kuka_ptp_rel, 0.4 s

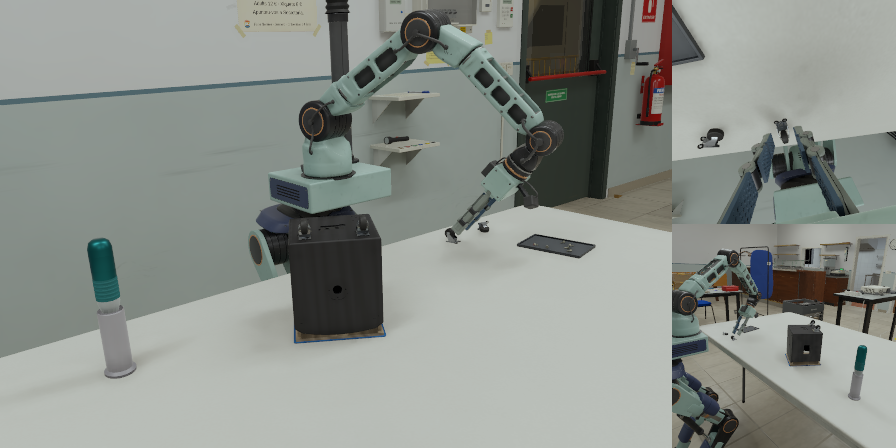R joints -17 50 6 87 -1 83 7, 384 150 812, -62 -18 -77, 27 -96 0, 34. Torso joints 279. Base. Camera 1296 -863 1216, -79 55 -28, 58 81 -5

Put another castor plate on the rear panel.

PTP_REL {A1 0.04, A2 -0.38, A3 0.01, A4 1.92, A5 0.01, A6 -1.54, A7 0.01}
GRIP(34.3)
